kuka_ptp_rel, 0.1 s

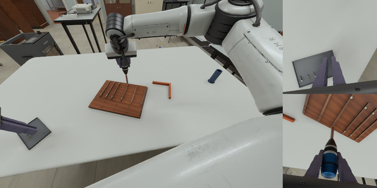R joints 106 19 -104 85 -107 76 -100, 631 -100 179, 53 -11 -84, 20 98 -1, 37. L joints 54 68 -51 91 91 -92 140, 449 386 61, -2 -24 -97, -86 -50 14, 12. Torso joints 287. Base. Head -20 50. Camera 143 -26 492, 60 -22 -77, -34 -94 0

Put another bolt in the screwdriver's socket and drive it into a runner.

R: PTP_REL {A1 -0.02, A2 -0.03, A3 0.00, A4 -0.05, A5 0.00, A6 0.00, A7 -0.02}
R: GRIP(27.4)
L: PTP_REL {A1 0.47, A2 0.24, A3 -0.58, A4 0.08, A5 -3.12, A6 -0.98, A7 1.61}
